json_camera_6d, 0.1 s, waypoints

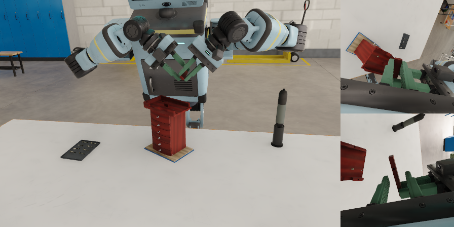R 40 -138 939, 72 67 14, 66 -63 -40, 35. L 48 -127 908, -67 63 40, -72 -68 -14, 16. Base. Camera 575, -4 -92 -38
{"right": {"position": [0.040, -0.138, 0.939], "rotation": [0.183, -0.385, 0.905, 0.665, -0.630, -0.402], "gripper": 0.035}, "left": {"position": [0.048, -0.127, 0.908], "rotation": [-0.182, 0.387, -0.904, -0.724, -0.675, -0.143], "gripper": 0.016}, "base": [0.000, 0.000, 0.000]}

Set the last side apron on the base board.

{"right": {"position": [0.040, -0.139, 0.940], "rotation": [0.191, -0.384, 0.903, 0.663, -0.628, -0.407], "gripper": 0.000}, "left": {"position": [0.048, -0.126, 0.909], "rotation": [-0.177, 0.391, -0.903, -0.724, -0.673, -0.150], "gripper": 0.000}, "base": [0.000, 0.000, 0.000]}
